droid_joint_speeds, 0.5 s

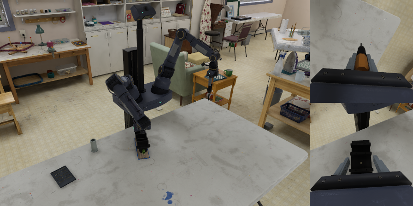R joints 31 54 22 78 -23 92 26, 401 -288 135, -63 30 -71, 40 92 4, 70. L joints -17 14 -42 96 -10 66 -6, 406 392 303, -1 0 -100, -24 97 1, 28. Torso joints 549. Base. Camera 1490 -985 1081, -69 52 -50, 60 80 1

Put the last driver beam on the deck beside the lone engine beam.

[0.11, -0.24, 0.32, 0.30, -0.24, -0.24, -0.78, 0.61, -0.20, 0.16, 0.19, -0.09, 0.03, 0.06, 0.08, 1.00, 0.000, 0.000, 0.000, 0.000]
